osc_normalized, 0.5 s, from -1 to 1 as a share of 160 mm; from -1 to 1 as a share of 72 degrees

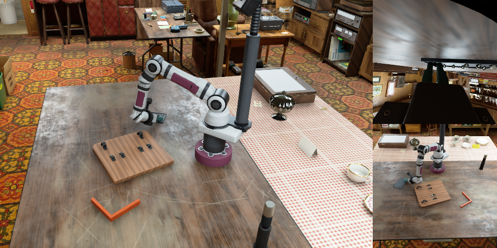R -119 -383 16, -85 -9 -51, 10 -99 0, 8. Camera 1142 506 932, -74 -42 -52, -51 86 3

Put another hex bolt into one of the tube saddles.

[-0.003, 0.004, 0.090, 0.000, 0.000, 0.000, 0.99]
